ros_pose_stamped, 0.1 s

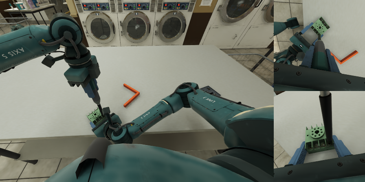R 407 77 19, 77 44 -46, 50 -87 0, 65. L 418 52 200, 0 0 -100, 91 -41 0, 28. Base. Head -17 46. Camera 105 -24 485, 66 -21 -72, -30 -95 0
right_pose: {position: {x: 0.4066, y: 0.0770, z: 0.0193}, orientation: {x: -0.826, y: -0.221, z: -0.500, w: 0.135}}
right_gripper: {position: 0.0648}
left_pose: {position: {x: 0.4180, y: 0.0522, z: 0.2005}, orientation: {x: 0.841, y: 0.541, z: 0.002, w: 0.000}}
left_gripper: {position: 0.0284}
base: {forward: 0.0000, left: 0.0000, turn_left: 0.000}
head: {pan: -0.305, tilt: 0.801}

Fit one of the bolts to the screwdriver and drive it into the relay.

right_pose: {position: {x: 0.4066, y: 0.0768, z: 0.0155}, orientation: {x: -0.828, y: -0.222, z: -0.498, w: 0.135}}
right_gripper: {position: 0.0552}
left_pose: {position: {x: 0.4172, y: 0.0524, z: 0.2015}, orientation: {x: 0.841, y: 0.541, z: -0.002, w: -0.005}}
left_gripper: {position: 0.0000}
base: {forward: 0.0001, left: 0.0001, turn_left: 0.000}
